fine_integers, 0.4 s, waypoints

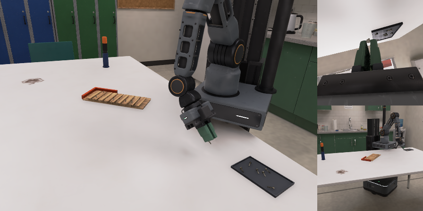R 366 56 70, 17 65 -74, -91 39 13, 6. Base. Camera 1028 218 469, -81 -43 -41, -48 88 3
36637,5647,7036,-13365,21426,6620,603,0,0,0

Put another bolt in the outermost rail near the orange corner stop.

33738,-9242,7356,-12554,24679,5266,0,22,-2,-3
